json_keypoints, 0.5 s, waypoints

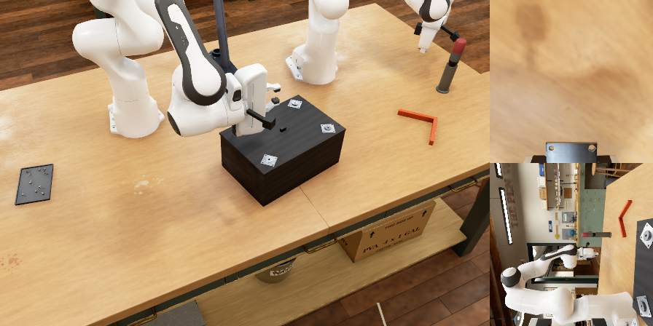R 449 -48 290, 0 100 0, 0 0 -100, 30. L 176 767 86, 0 -4 -100, 62 -78 3, 37. Camera 1279 -528 998, -64 30 -71, 43 91 0
{"right": {"points": [449.0, -168.3, 289.7, 448.8, -48.3, 314.4, 448.8, -48.3, 264.7]}, "left": {"points": [176.2, 771.9, 206.3, 194.2, 745.0, 87.3, 158.8, 789.2, 85.5]}}

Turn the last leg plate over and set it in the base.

{"right": {"points": [448.9, -168.4, 289.8, 448.8, -48.4, 314.5, 448.8, -48.4, 264.7]}, "left": {"points": [256.2, 725.2, 355.3, 272.9, 677.0, 244.0, 237.1, 709.0, 235.5]}}
